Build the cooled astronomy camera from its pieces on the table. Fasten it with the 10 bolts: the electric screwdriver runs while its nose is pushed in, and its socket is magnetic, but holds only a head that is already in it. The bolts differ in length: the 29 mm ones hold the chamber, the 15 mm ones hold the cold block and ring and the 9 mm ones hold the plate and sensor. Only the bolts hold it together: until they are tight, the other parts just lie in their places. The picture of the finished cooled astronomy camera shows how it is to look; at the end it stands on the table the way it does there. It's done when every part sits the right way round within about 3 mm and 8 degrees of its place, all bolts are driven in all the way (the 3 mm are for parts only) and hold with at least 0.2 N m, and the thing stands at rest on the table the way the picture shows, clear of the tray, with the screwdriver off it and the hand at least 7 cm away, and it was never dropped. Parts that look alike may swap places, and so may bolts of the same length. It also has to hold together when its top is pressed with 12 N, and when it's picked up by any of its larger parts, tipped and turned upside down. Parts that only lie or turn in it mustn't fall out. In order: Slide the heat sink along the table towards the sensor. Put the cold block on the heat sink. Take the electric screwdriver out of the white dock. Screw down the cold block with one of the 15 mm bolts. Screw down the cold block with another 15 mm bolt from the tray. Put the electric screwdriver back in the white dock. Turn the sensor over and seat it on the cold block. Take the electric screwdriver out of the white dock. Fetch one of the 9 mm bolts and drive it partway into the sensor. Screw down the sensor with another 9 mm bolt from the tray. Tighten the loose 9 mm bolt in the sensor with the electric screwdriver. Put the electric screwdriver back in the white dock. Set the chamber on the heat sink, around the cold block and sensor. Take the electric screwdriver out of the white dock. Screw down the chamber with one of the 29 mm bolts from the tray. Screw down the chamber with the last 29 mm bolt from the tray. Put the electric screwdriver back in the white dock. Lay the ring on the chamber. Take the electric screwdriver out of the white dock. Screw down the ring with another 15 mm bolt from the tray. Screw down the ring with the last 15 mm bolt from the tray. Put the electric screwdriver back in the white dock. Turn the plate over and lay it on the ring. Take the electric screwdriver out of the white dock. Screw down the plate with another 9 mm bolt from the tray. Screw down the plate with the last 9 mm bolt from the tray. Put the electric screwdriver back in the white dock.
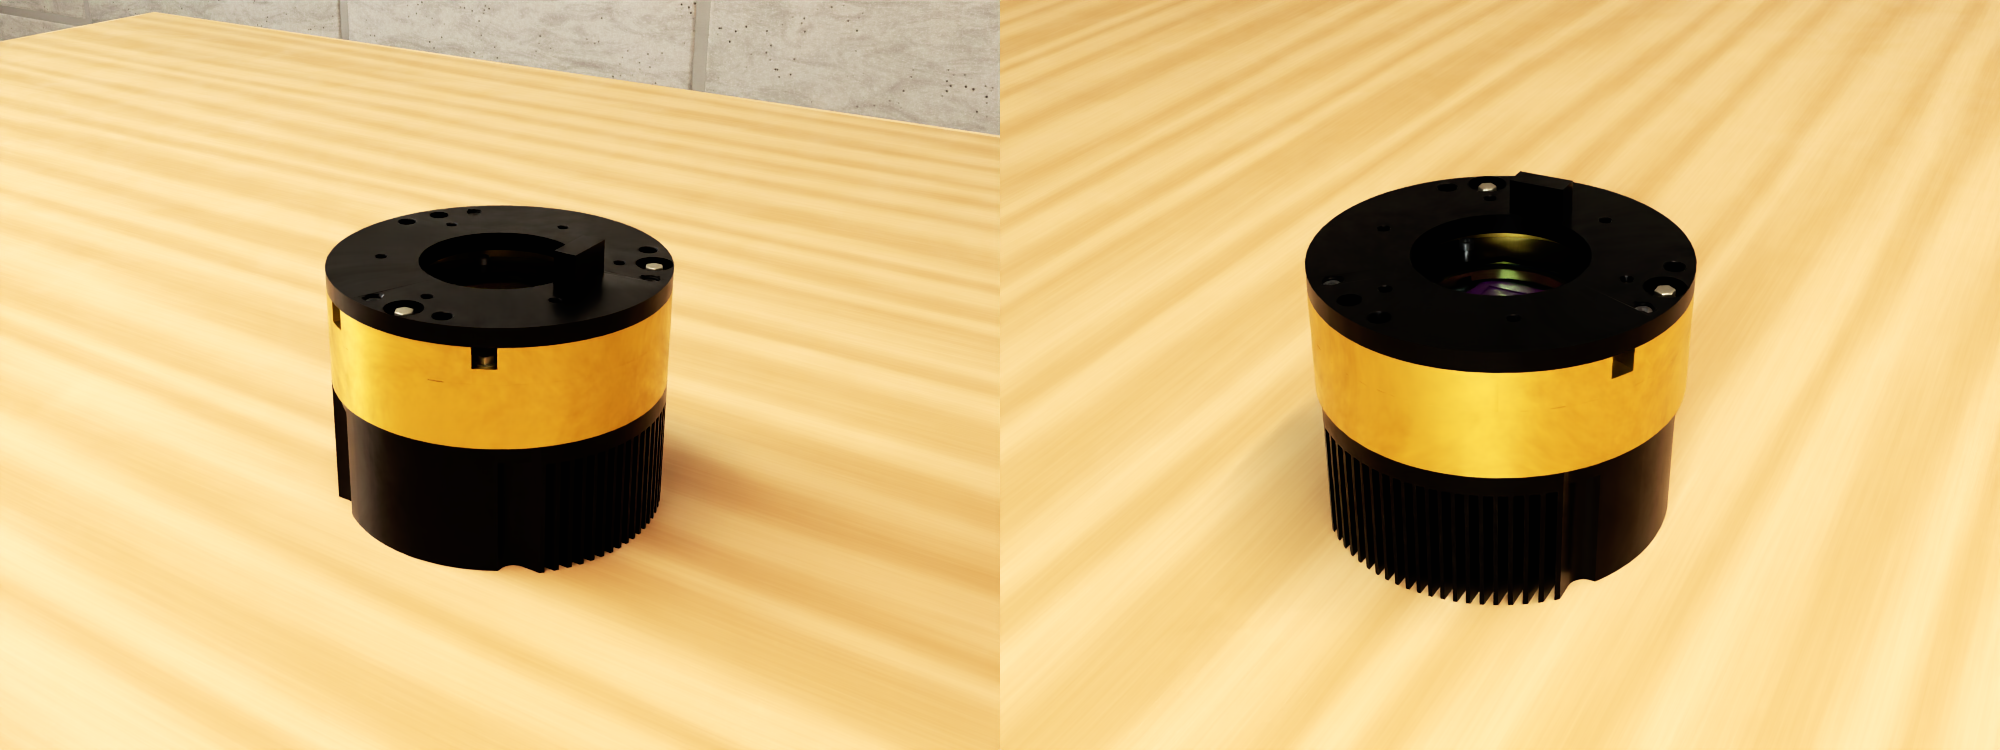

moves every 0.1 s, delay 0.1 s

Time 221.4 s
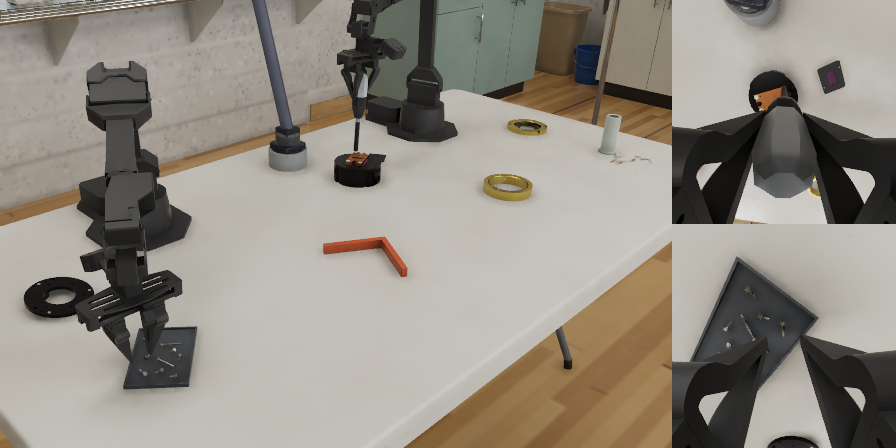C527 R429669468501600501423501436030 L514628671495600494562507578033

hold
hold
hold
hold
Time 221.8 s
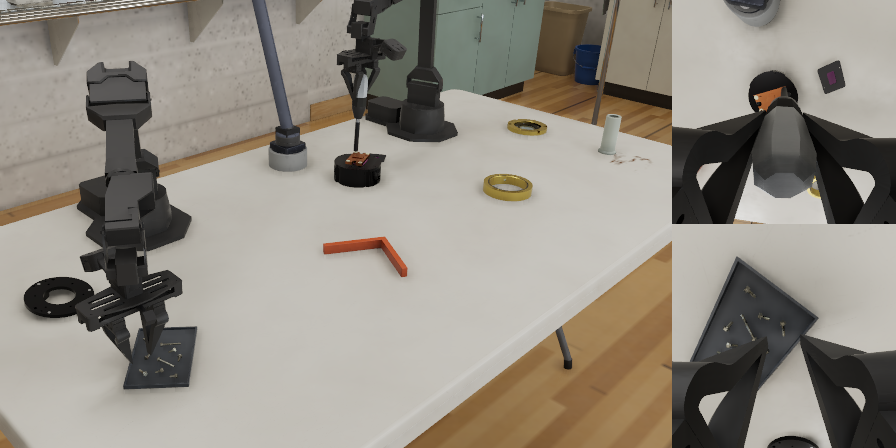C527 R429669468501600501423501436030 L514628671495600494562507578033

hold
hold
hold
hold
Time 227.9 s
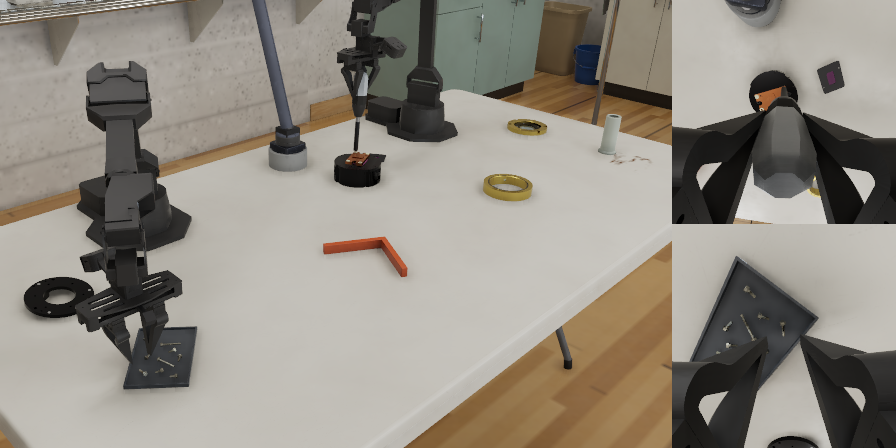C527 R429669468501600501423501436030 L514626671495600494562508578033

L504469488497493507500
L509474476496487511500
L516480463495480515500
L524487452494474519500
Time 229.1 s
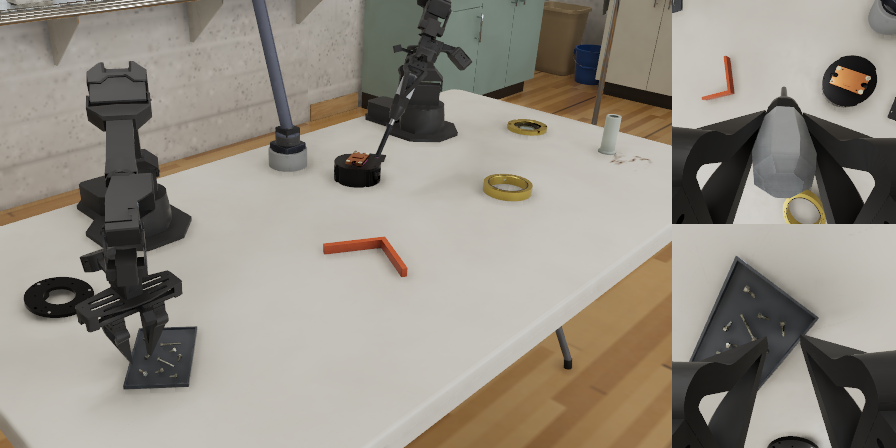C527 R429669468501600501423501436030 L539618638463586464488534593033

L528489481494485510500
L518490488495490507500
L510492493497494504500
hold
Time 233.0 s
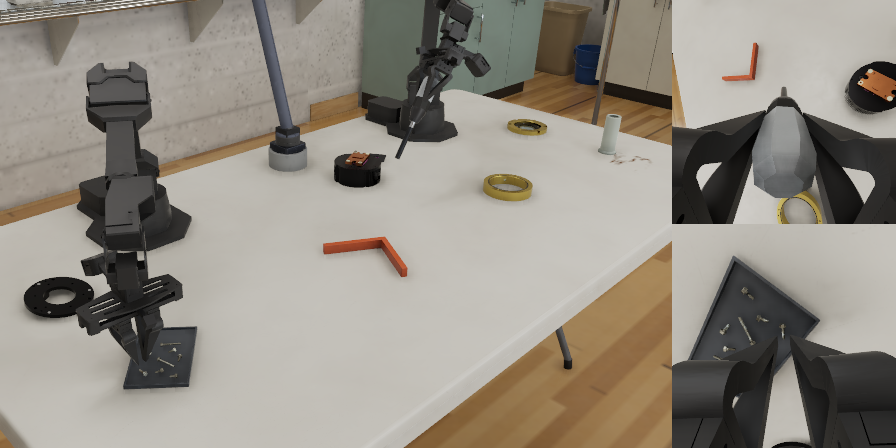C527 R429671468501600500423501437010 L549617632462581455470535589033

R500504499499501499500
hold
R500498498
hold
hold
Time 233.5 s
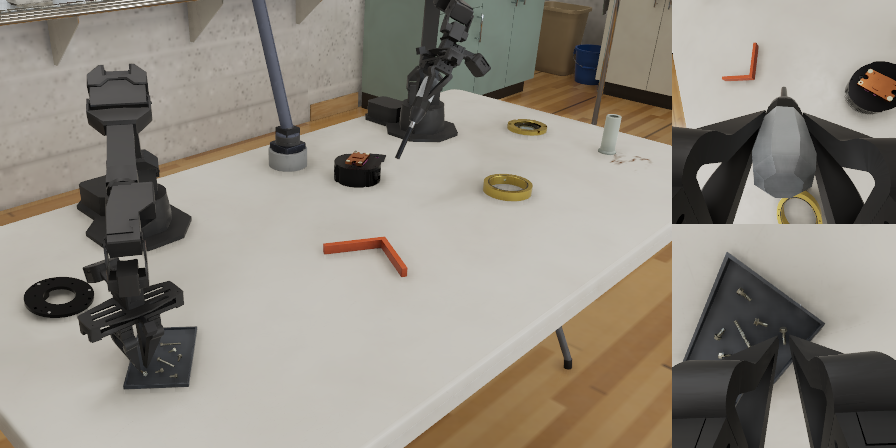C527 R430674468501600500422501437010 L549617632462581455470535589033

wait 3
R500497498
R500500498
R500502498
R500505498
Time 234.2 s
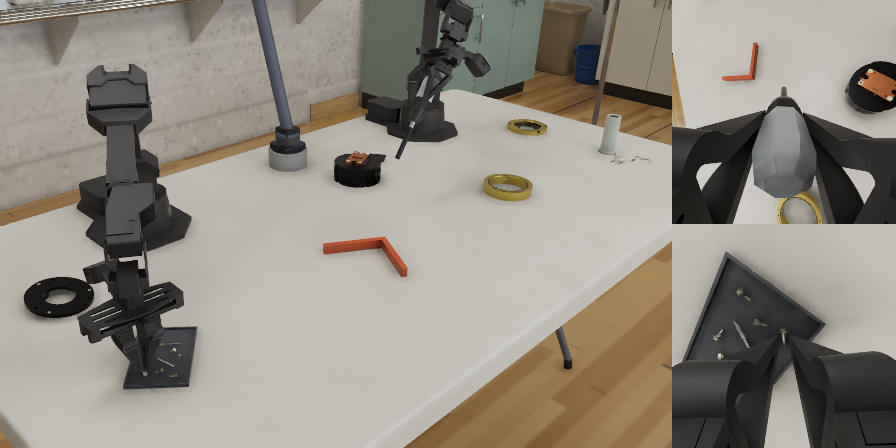C527 R430674468502600500422501437010 L549617632462581455470535589033

R500505499
hold
hold
hold
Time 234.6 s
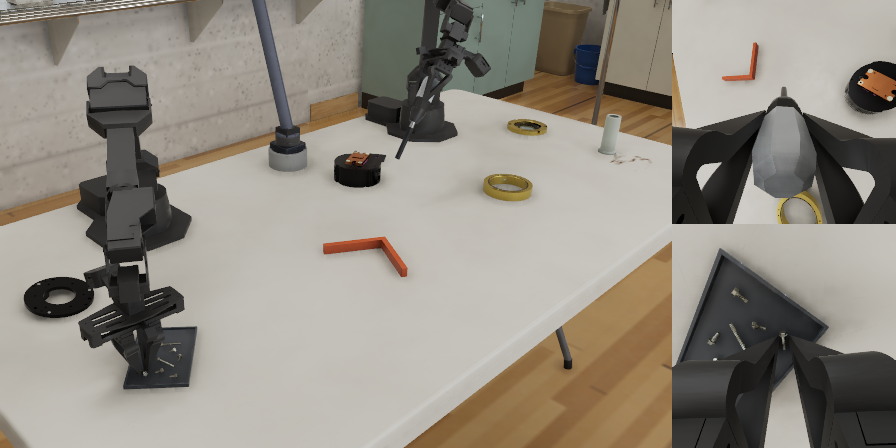C527 R430676468502600500422501437010 L549617632462581455470535589033

hold
hold
hold
hold
hold
hold
hold
hold
hold
hold
hold
hold
R501498498
R503496496
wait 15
R502493496498500499500
R502488495497500499500
R501485494496500499500
hold
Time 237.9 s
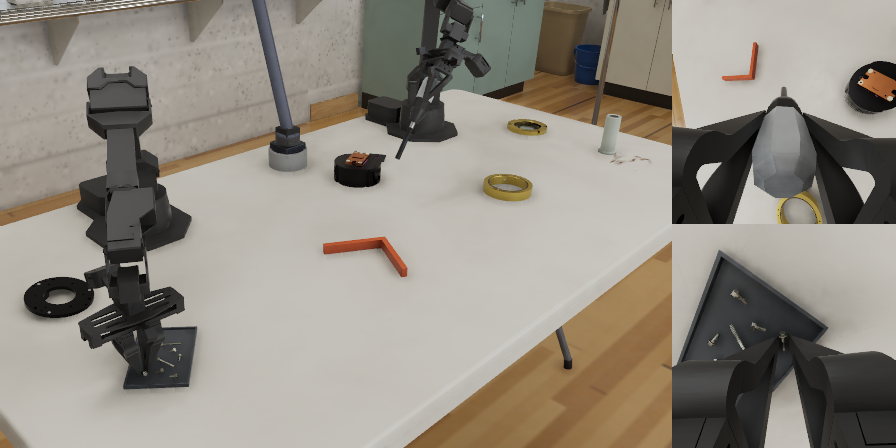C527 R430676468502600500422501438010 L549617632462581455470535589033

R501485494496500499490
hold
hold
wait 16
R502479494
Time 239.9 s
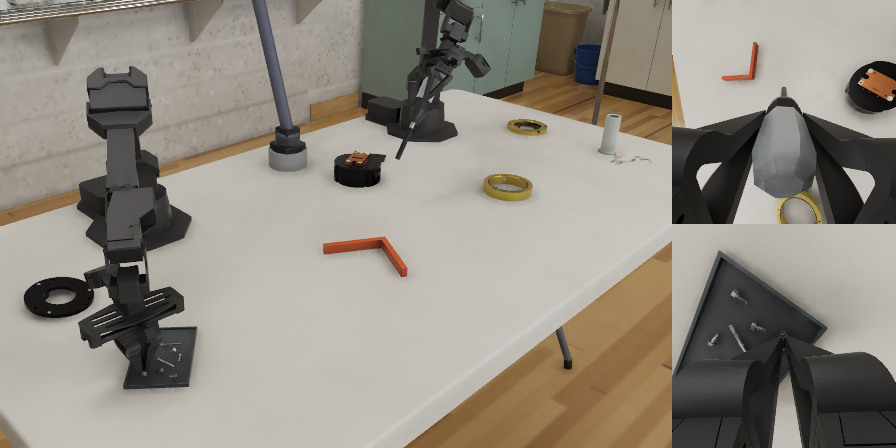C527 R430676468501600500422501438002 L549617632462581455469535589033

R504468494495500498500
R509457494494498497500
R515450495493497496500
R524449498493494495500
R535457503493490494500
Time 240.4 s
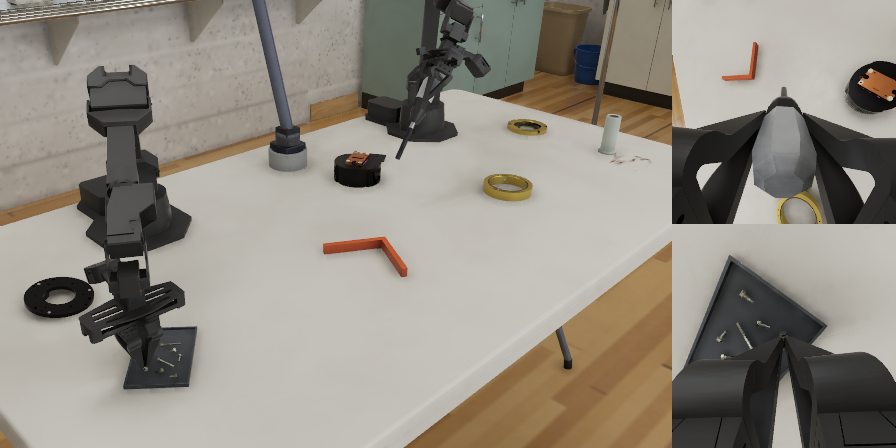C527 R431673468502600501422502437002 L549617632462581455469535589033

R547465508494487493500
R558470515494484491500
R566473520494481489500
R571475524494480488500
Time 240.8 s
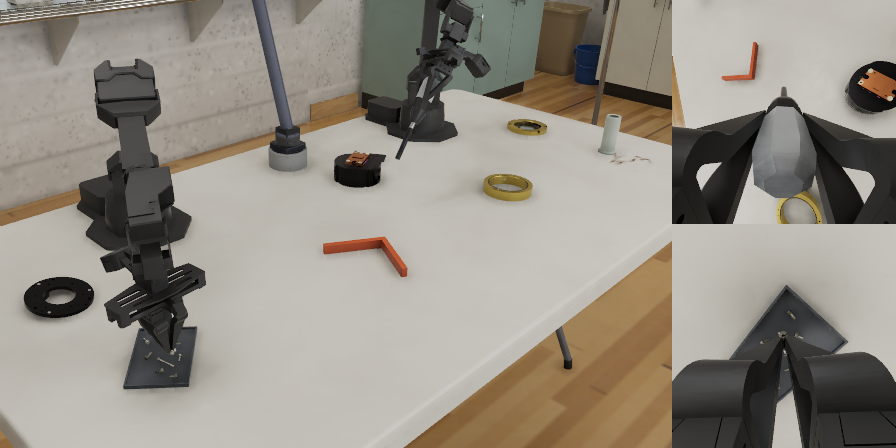C527 R442667471508600500430505428002 L549617632462581455469535589033

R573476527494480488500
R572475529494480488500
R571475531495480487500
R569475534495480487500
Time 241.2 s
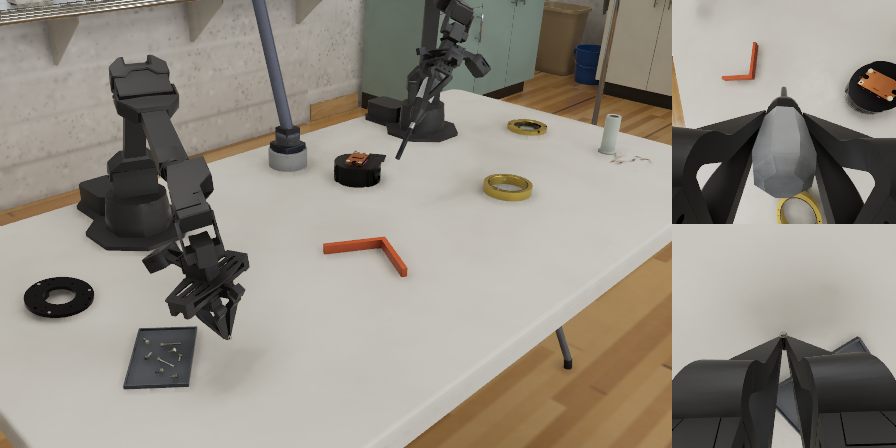C527 R463667480518598502448511415003 L549617632462581455469535589033

R566474537495481487500
R562474538495482488500
R561472540495483487500
R561471544496483487500
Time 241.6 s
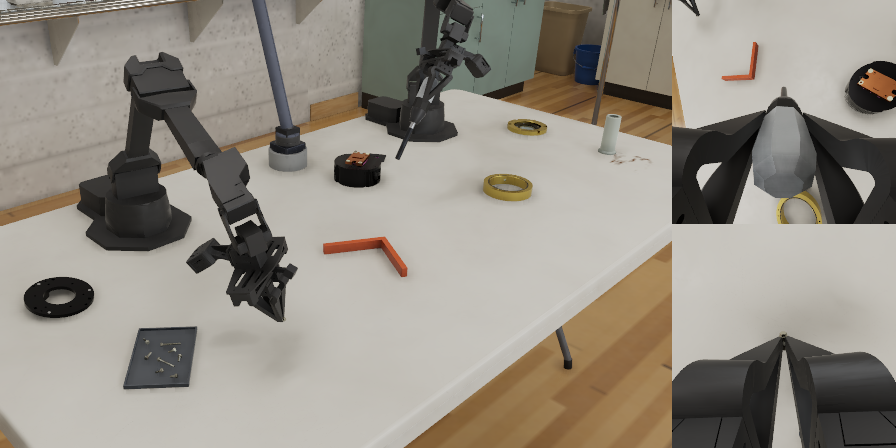C527 R483666491528596506469515406002 L549617632462581455469535589033

R561471549496482487500
R558471553496482486500
R555471555496482486500
R552470555496482486500
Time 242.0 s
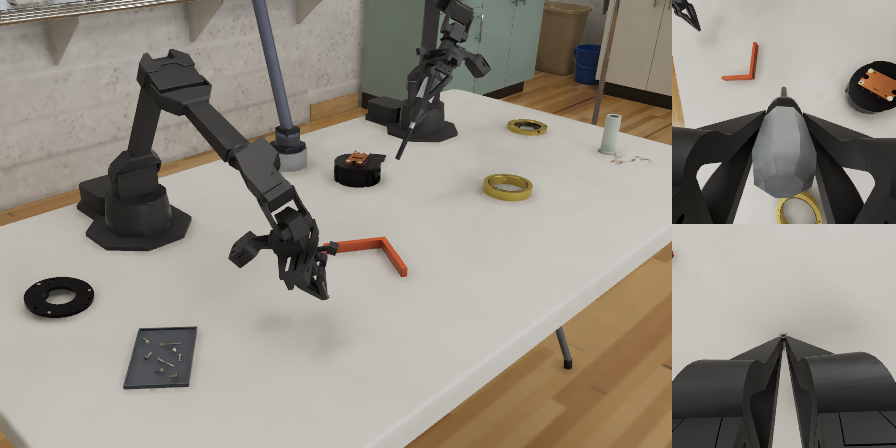C527 R500664506536593512489517402002 L549617632462581455469535589033

R550470555497482486500
R548469557497482486500
R546469560498483485500
R544468564498483485500
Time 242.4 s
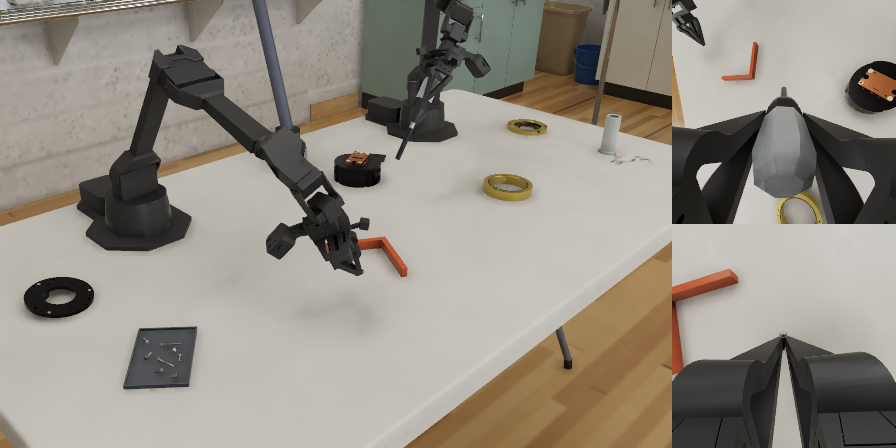C527 R515662523543588520510517402002 L549618632462581455469535589033

R542467565498484486500
R538468564498485486500
R534469564498485486500
R530469565499485486500
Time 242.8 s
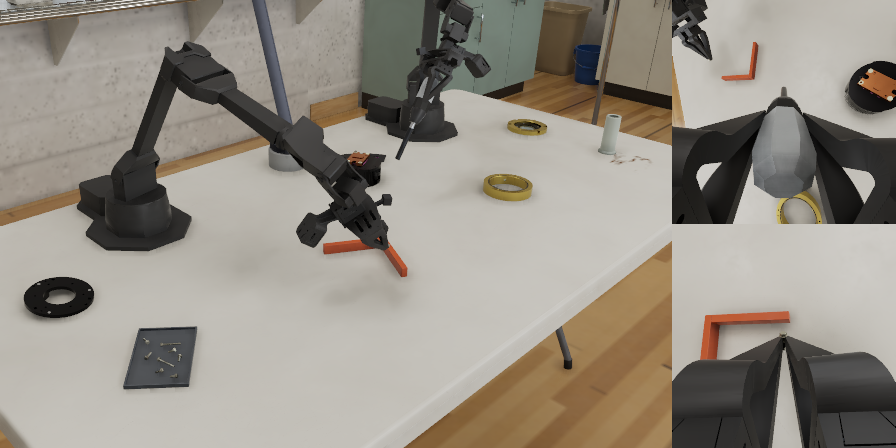C527 R527659543548583528529516406002 L549618632462581455469535589033

R527468568499485486500
R523467572500485485500
R521466574500485485500
R520465575501485485500
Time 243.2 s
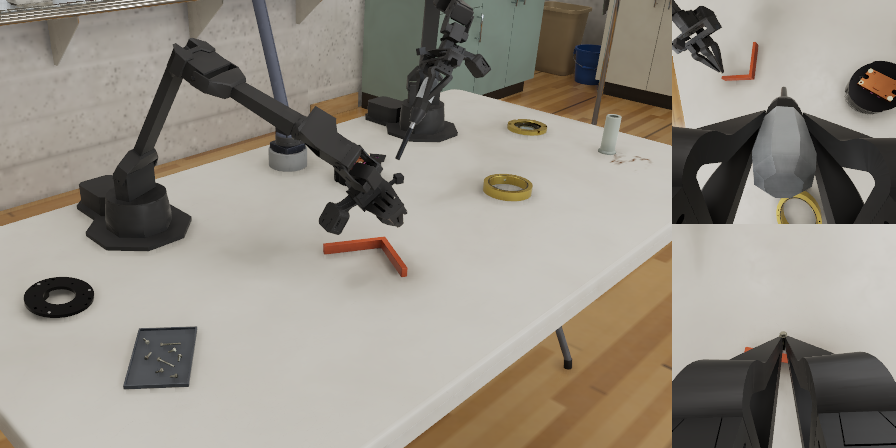C527 R535657563550578537546513412002 L549618632462581455469535589033

R518464574501485486500
R514464575501486486500
R510464573501487487500
R506465567501490488500
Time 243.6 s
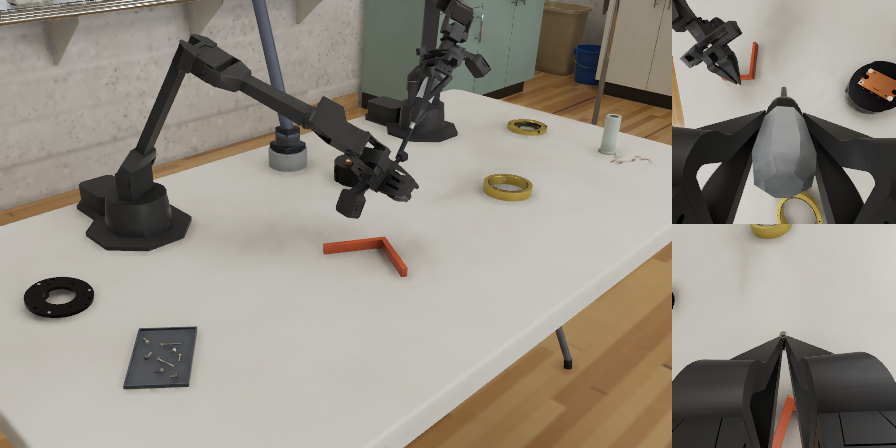C527 R540654586551572547561509421002 L549618632462581455469535589033

R503466557501492490500
R500467546
R499468535500497493500
R500469524
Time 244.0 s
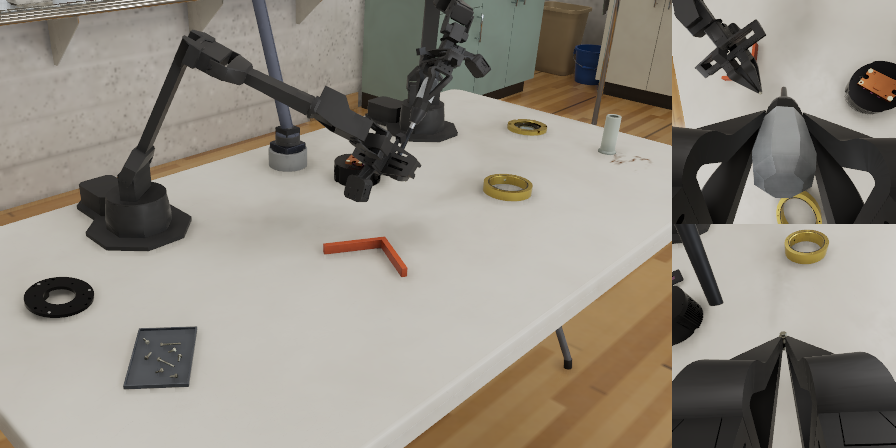C527 R541651605550568553569506428002 L549618632462581455469535589033

R501471515
R501473508
hold
hold
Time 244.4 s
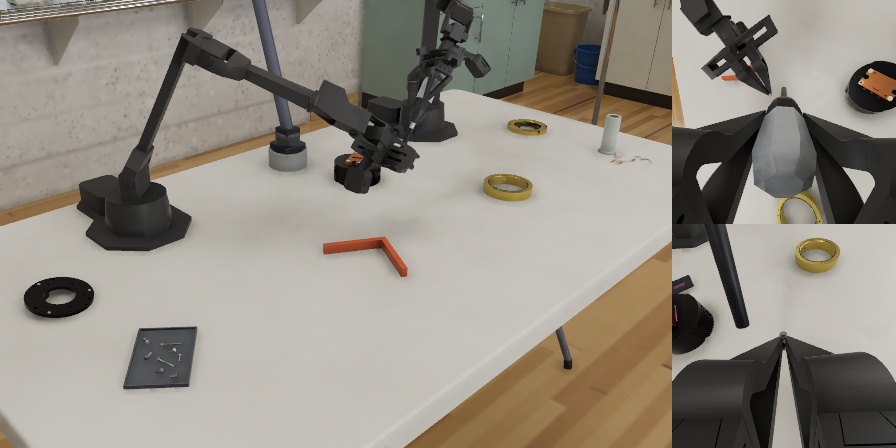C527 R541649611550568554570506429002 L549618632462581455469535589033

hold
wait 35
R499476503
R496477507
R491478512501501494500
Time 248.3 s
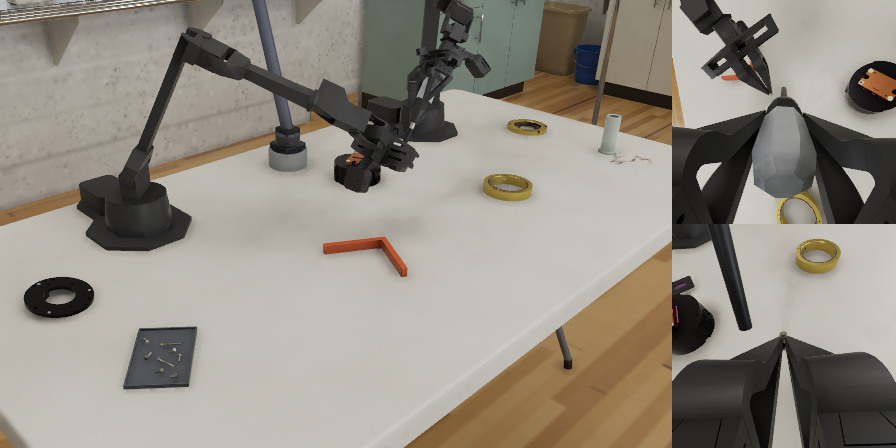C527 R540649611550568554570506429002 L549618632462581455469535589033

R488478517
R488478517502501494500
R490478514
R494478509
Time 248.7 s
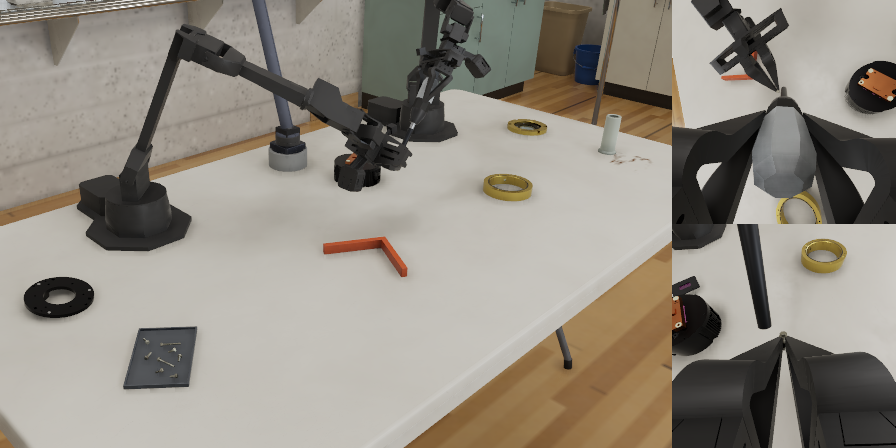C527 R537650615551567554569506428002 L549618632462581455469535589033

hold
hold
hold
hold
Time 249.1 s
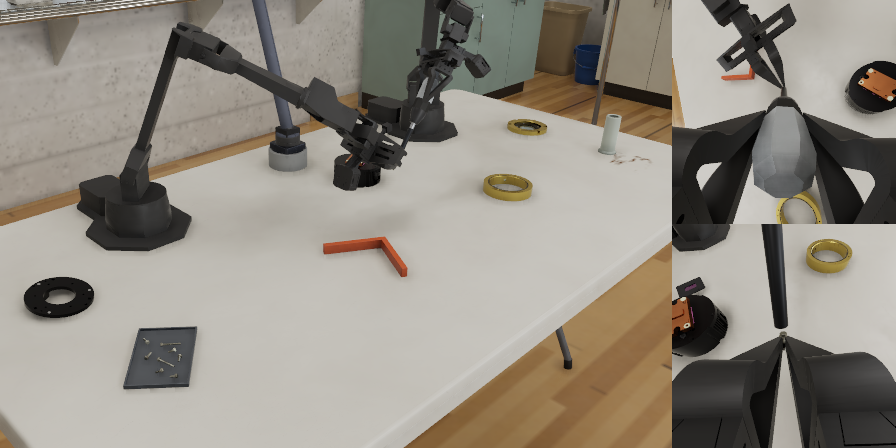C527 R535650617551566555569506428002 L549618632462581455469535589033

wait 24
R501476502
R502474503
R503471504
R504470504
hold
hold
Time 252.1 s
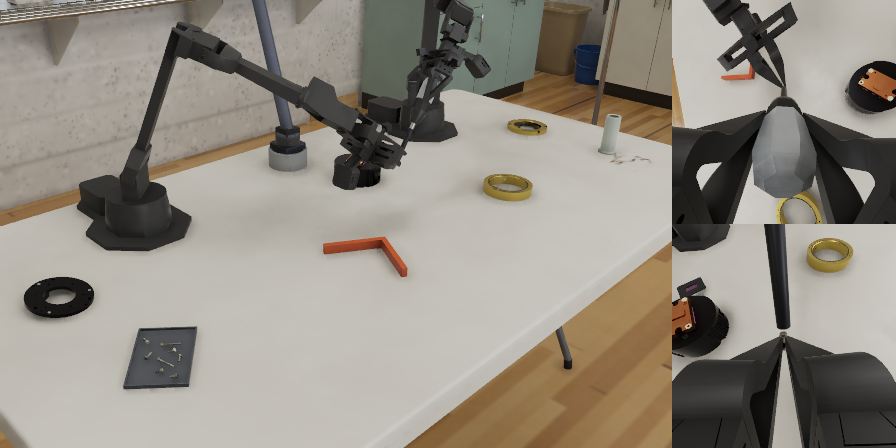C527 R535650617551567555569507428002 L549618632462581455469535589033

hold
hold
hold
hold
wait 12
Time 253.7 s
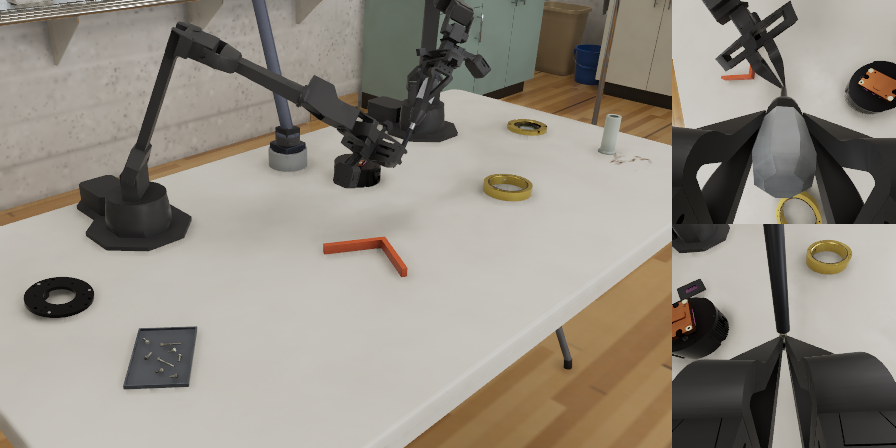C527 R536649617551567555569507428002 L549618632462581455469535589033

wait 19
R503475501
R503476499
R503477499
hold
hold
hold
hold
hold
hold
hold
hold
hold
hold
hold
hold
hold
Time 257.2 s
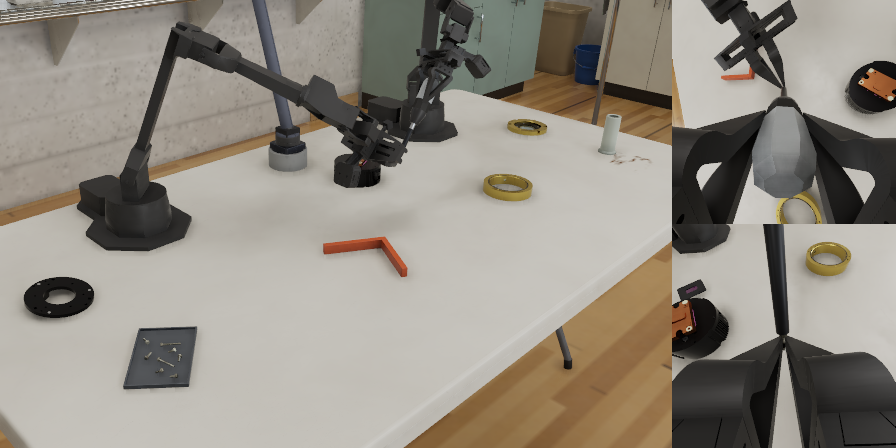C527 R536649617551566555569506428002 L549618632462581455469535589033

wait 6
R503480500
R502485499
R501490498
R500491498
hold
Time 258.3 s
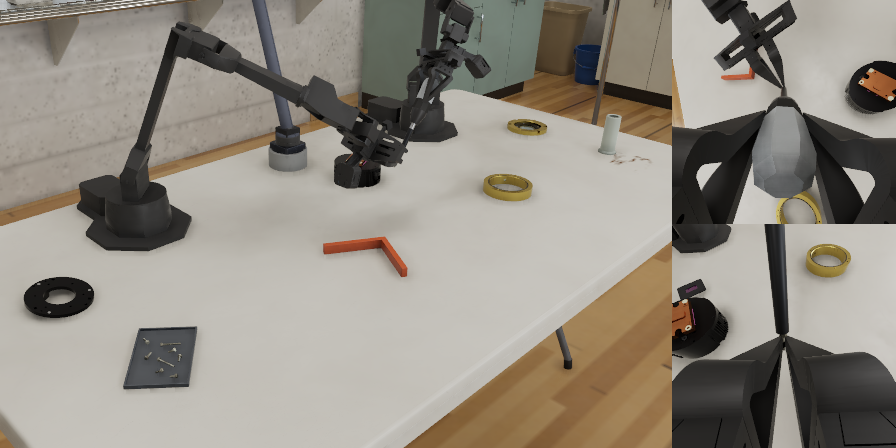C527 R536649617552565555570505428002 L549618632462581455469535589033

hold
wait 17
R502486499
R503479501
R505471503
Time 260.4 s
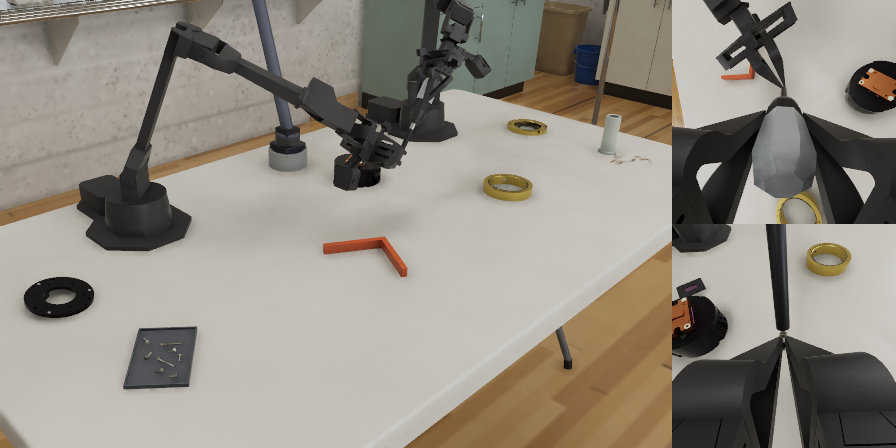C527 R535650617552565555570505428002 L549618632462581455469534589033

R505469504
L499488500498498502500
L499488500502488507500
L499488500507478513500
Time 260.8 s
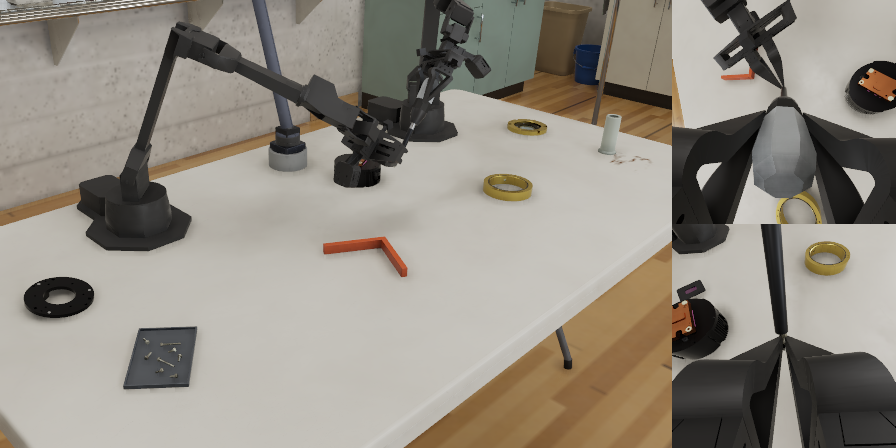C527 R536649617551567554569506427002 L549618632462581455469534589033

L499488500511469518500
L499488500513466520500
L499488500514465521500
L499488500514464521500
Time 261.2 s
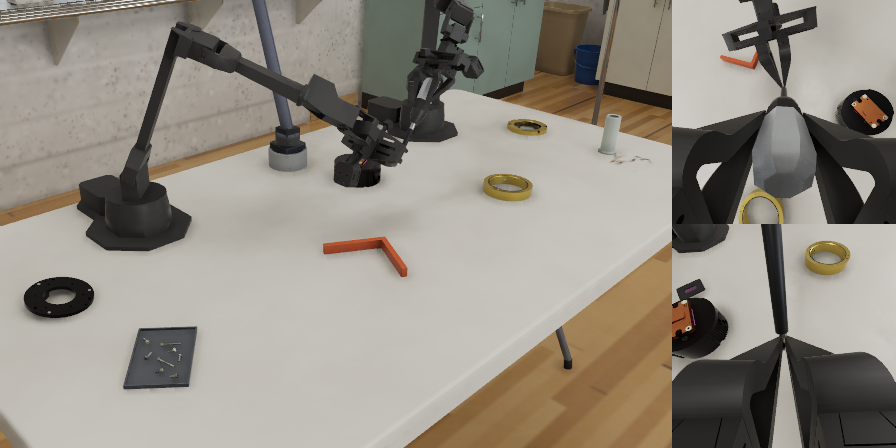C527 R536649617551567554569506428002 L549618632462581455440515579033

L499488500514464521500
L499488501514464520500
L499488501514465520500
L498488500513467519500
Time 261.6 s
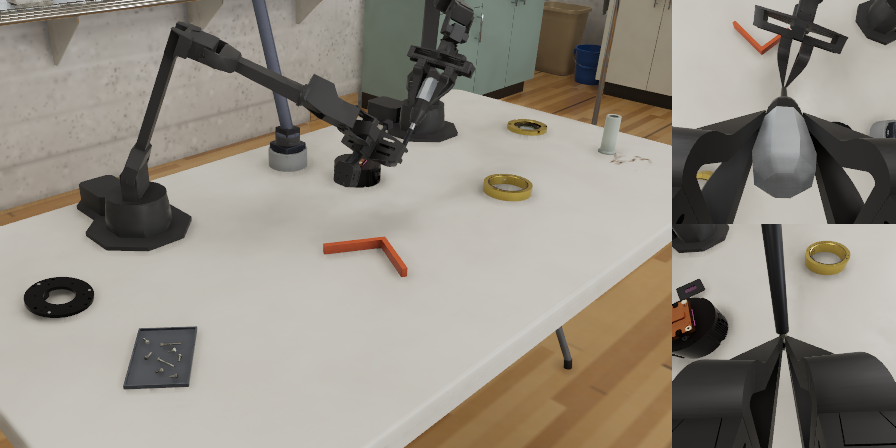C527 R536649617551567554569506428002 L549618632462581455413486548033

L498488500508476514500
hold
hold
hold
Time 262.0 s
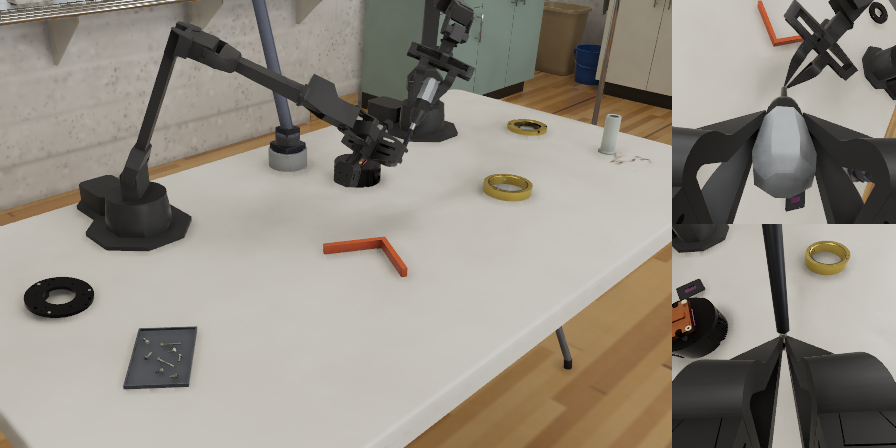C527 R536649617551567554569506428002 L549618632462581455407466517033

hold
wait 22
R505480504
R507488503
R507491503 L498488500493509496500
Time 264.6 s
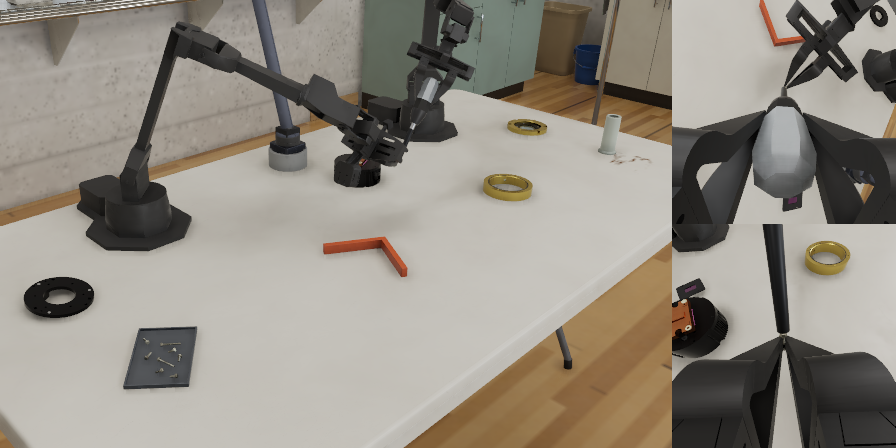C527 R536649617551567554569506428002 L549618632462581455407466516033

R507492503 L497488500487520489500
L496488501483530484500
L496488501481534482500
L496487501480535481500
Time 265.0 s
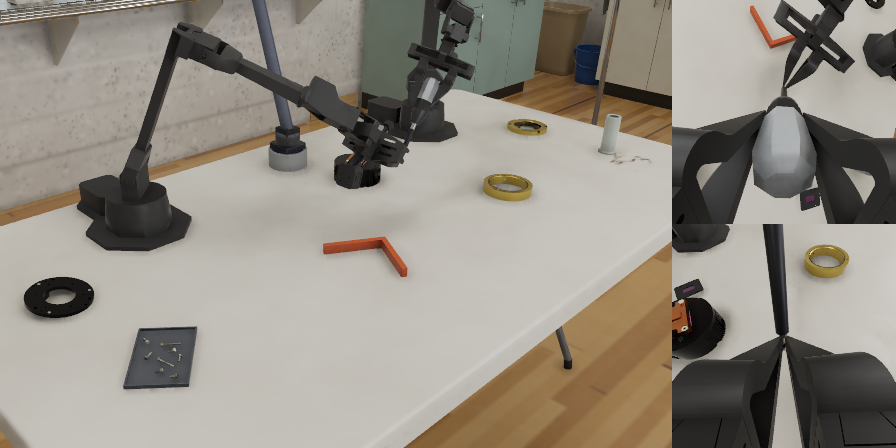C527 R537649617552566554569504428002 L549618632463581455409477534033

L496487501480536481500
L496487501480536481500
L496487501480536481500
L496487501480535481500
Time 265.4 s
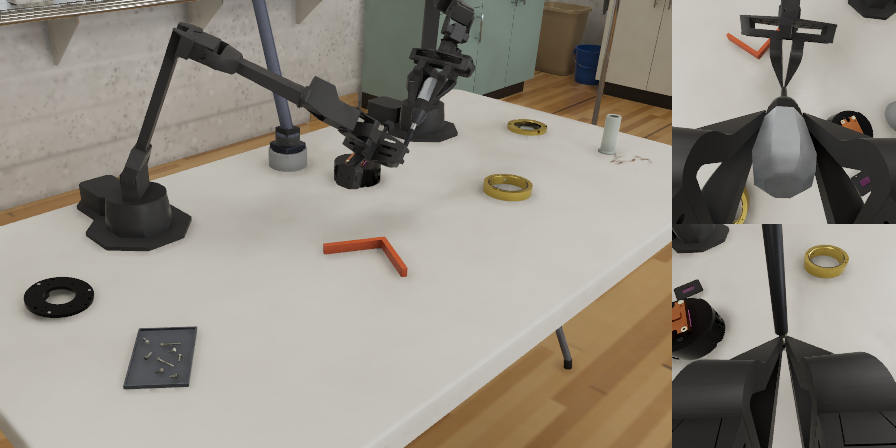C527 R537649617552565554569504428002 L549618632463581455428505569033

L496487501481535482500
L496487501484526486500
L496487501490516492500
hold
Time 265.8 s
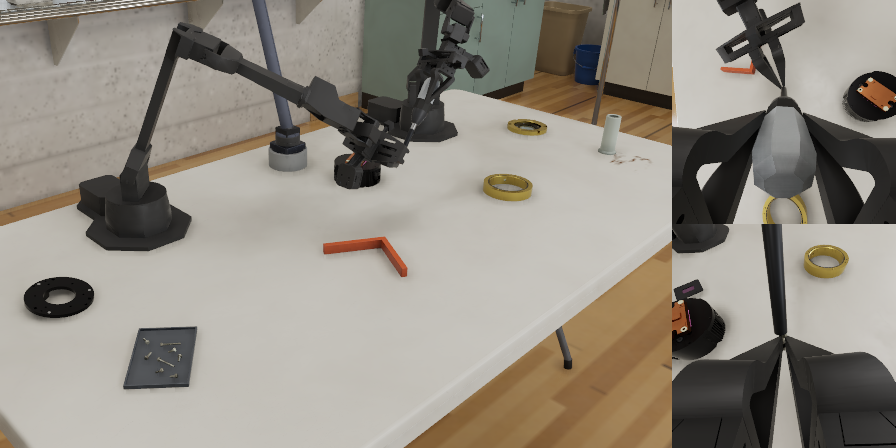C527 R537649617552565554569504428002 L549618632463581455463531587033

hold
hold
hold
hold
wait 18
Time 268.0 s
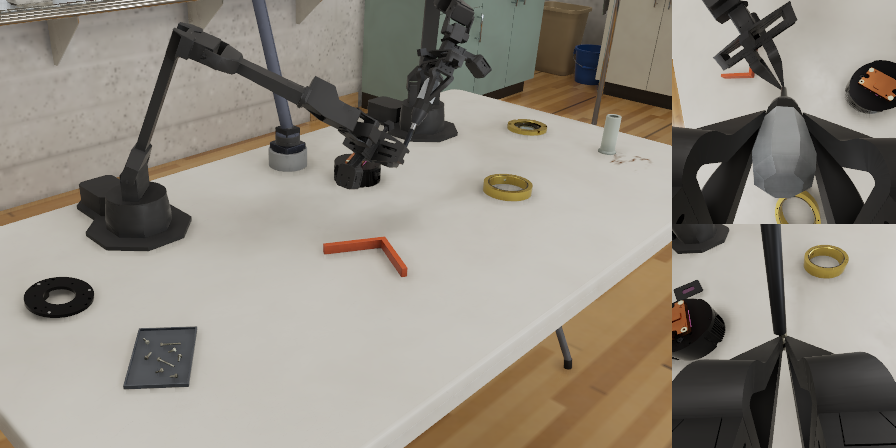C527 R537649617552565555569505428002 L549618632463581455468534589033

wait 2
R503485503
R503476505
R502471506 L496487501499496504500
R502470506 L496487501504485510500
R503470506 L497487501509474516500
L497487501512468519500
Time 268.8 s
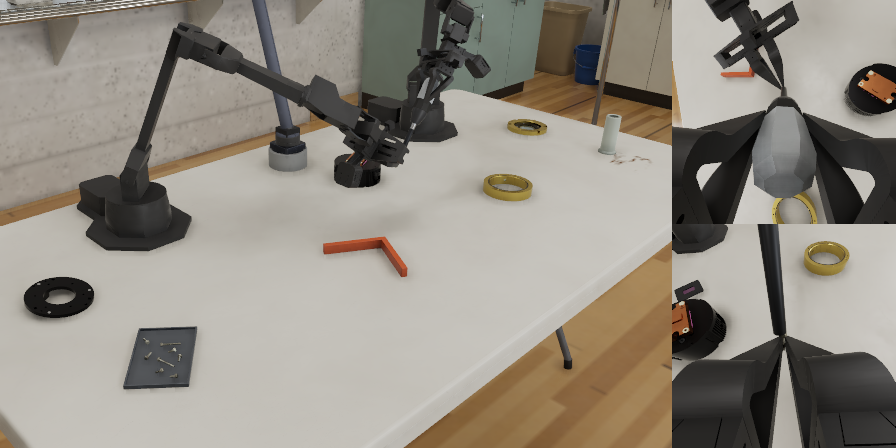C527 R537649617551567554568506427002 L549618632462581455463531588033

L498488501513466520500
L498488501513465521500
L498488501514464521500
L498488501514464521500
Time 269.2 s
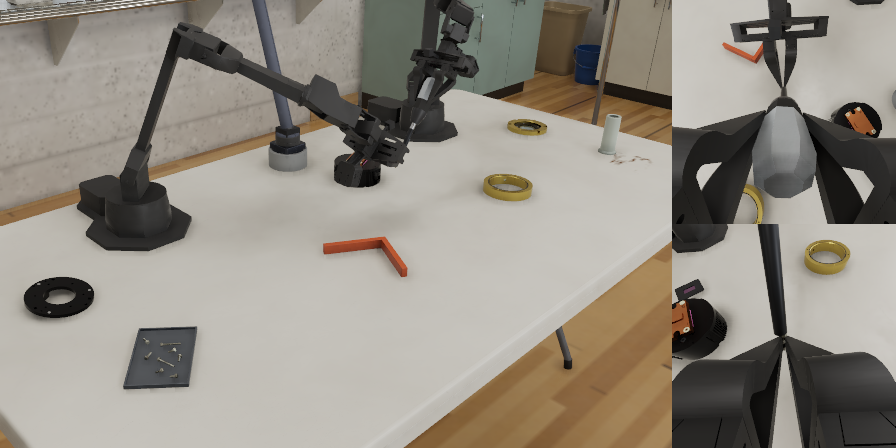C527 R536649617551567554569506427002 L549618632462581455429506570033

L498488501514464521500
L498488501513465520500
L498488501511470517500
L498488501506481511500
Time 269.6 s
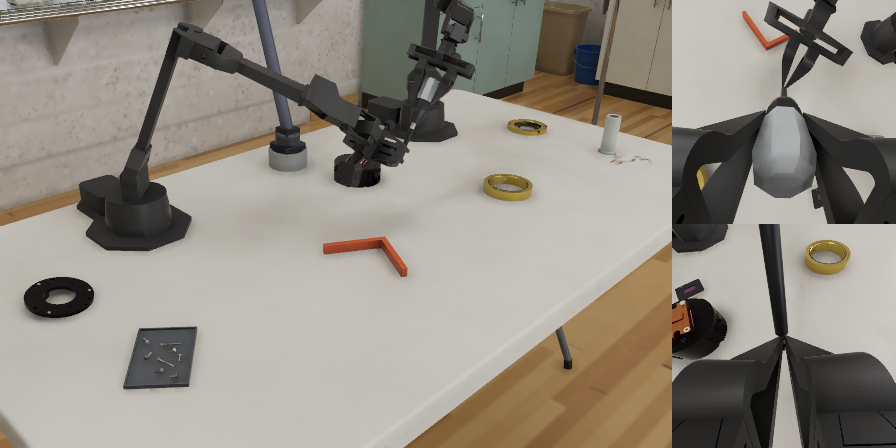C527 R536649617551567554569506428002 L549618632462581455409476534033

hold
L498488501498497502500
hold
hold
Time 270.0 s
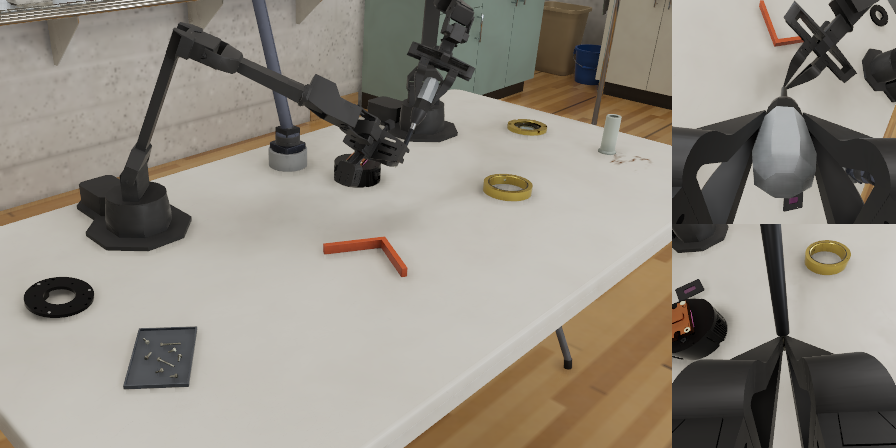C527 R536649617551567554569506428002 L549618632462581455407466516033

hold
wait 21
R504476503
R504483499
R504486498 L498488501494507497500
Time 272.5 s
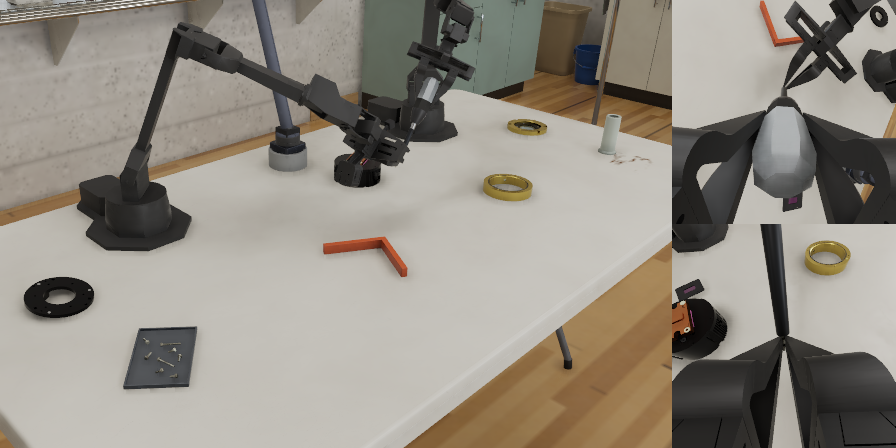C527 R537649617551567554569506428002 L549618632463581455407466516033

R504487498 L498488501489518491500
L498488501484528485500
L497488501482533482500
L497488501481535481500
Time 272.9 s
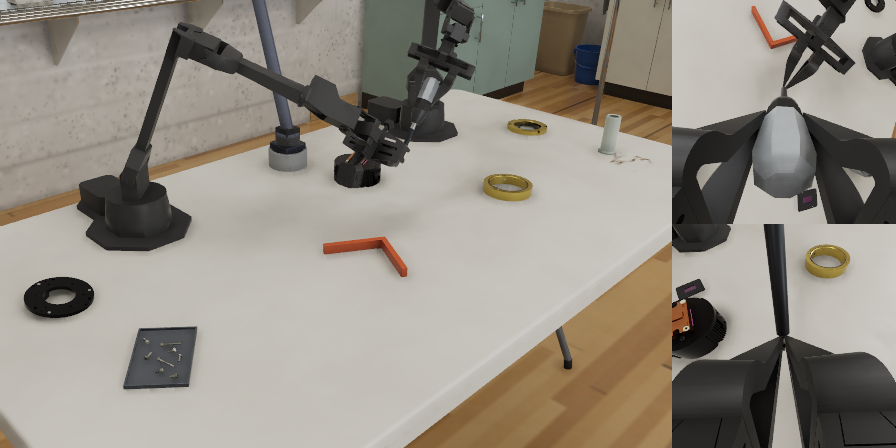C527 R537649617552566555570505429002 L549618632462581455408475532033

L496488501481536480500
L496488501480536480500
L496488501480536480500
L496488501480536480500
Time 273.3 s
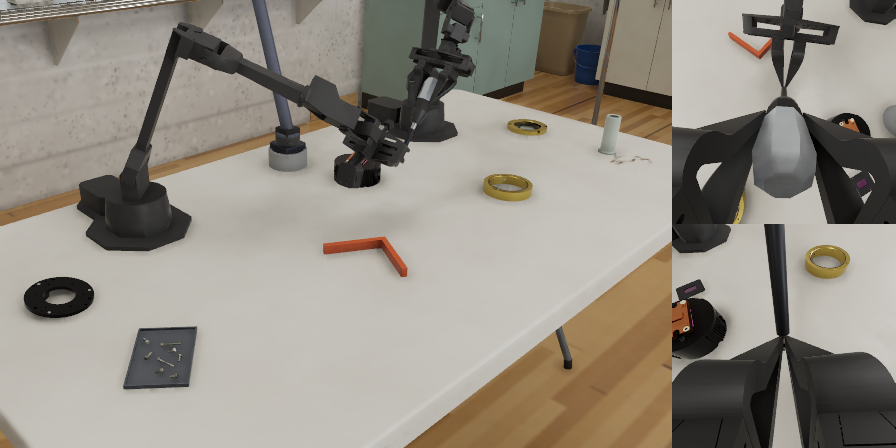C527 R537648617552566555570505429002 L549618632463581455426504567033

L496488501480536481500
L496488502484529485500
L495488502489518491500
hold
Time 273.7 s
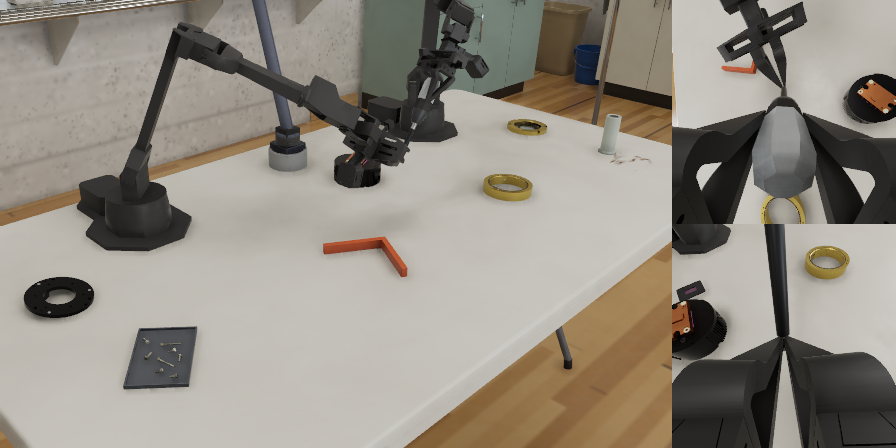C527 R537648617552565555570505429002 L549618632463581455461531587033

hold
hold
hold
hold
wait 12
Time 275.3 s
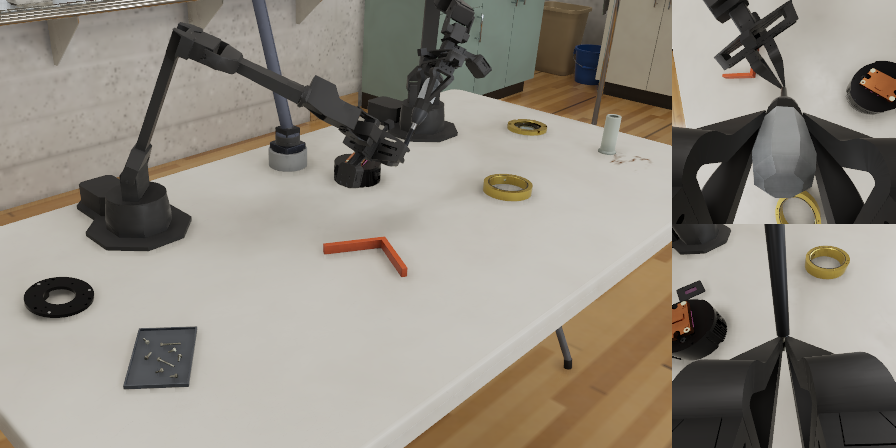C527 R537648617552565555570505429002 L549618632463581455468534588033

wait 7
R503485499
R504478500
R504473501 L496488502498500501500
R504472502 L496488502500496504500
R504472501 L496488502501492506500
hold
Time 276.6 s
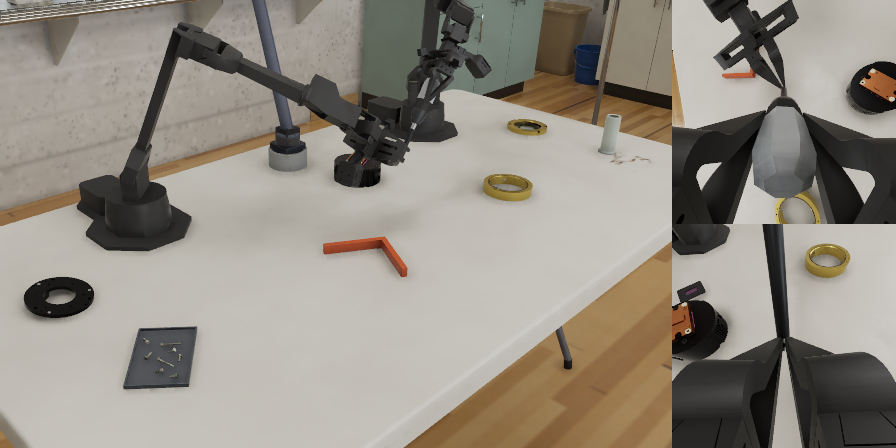C527 R537648617551566555569506428002 L549618632463581455467534588033

L496488502
hold
hold
hold
